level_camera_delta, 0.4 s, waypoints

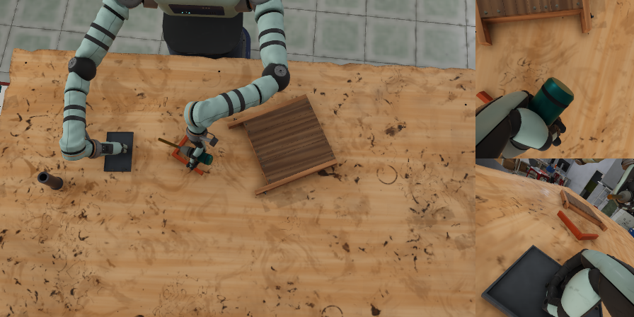R -419 1466 415, 2 98 20, 100 -1 -5, 0, tips 15 33 90, 16 44 92, 6 36 63. L -143 1314 310, -43 39 -82, -28 -92 -29, 0, tips 12 -44 99, 17 -40 102, 4 -31 98. Base. Camera 1466, 1 97 25, 100 -1 0

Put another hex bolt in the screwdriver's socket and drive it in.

R500498500t500501499i500497498m500500497 L500499500500500500500t508489495i499511495m500502499
